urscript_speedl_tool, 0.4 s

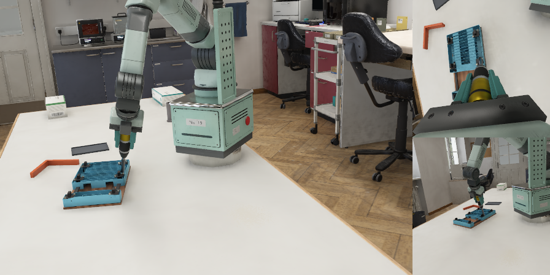R -277 423 1347, -23 87 44, 97 21 11, 34. Camera 1347, -2 30 95, 100 6 0

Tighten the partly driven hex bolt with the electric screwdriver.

speedl(in_tool([0.035, -0.042, -0.025, -0.13, -0.26, 0.03]), a=5)
rq_move(254)
